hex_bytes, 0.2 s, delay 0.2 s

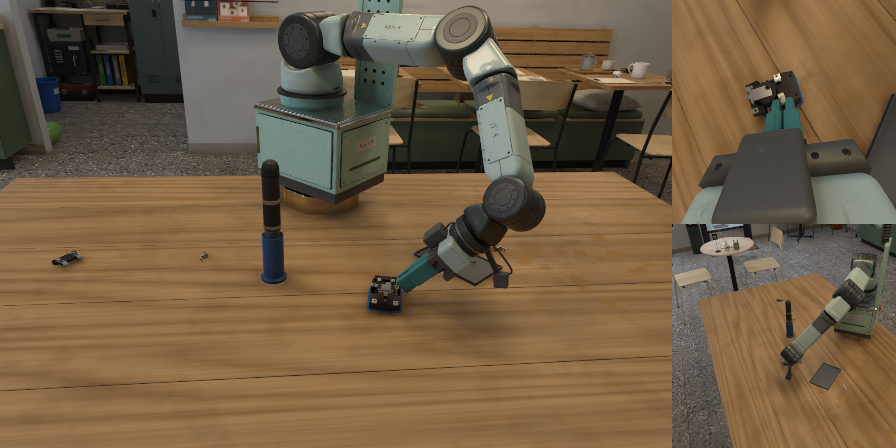R 137 470 715, -65 75 15, 26 3 96, 6. Camera 508, 1 45 89, 100 -3 0

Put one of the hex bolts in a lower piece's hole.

7F07F8804800800800FEA
